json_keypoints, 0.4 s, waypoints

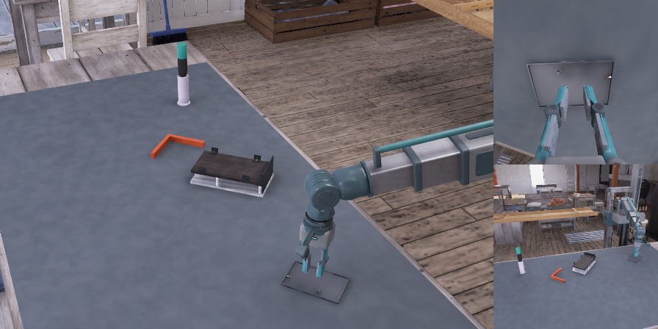R 633 -179 54, 1 0 -100, 63 -78 1, 23. Base. Camera 1311 812 1097, -38 -76 -54, -90 43 2
{"arm": {"points": [632.2, -178.8, 173.8, 619.6, -162.5, 53.6, 646.4, -195.9, 53.9]}, "base": [0.0, 0.0, 0.000]}

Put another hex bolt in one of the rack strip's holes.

{"arm": {"points": [629.6, -150.8, 170.2, 615.1, -131.1, 50.2, 645.8, -169.6, 50.3]}, "base": [0.0, 0.1, 0.000]}
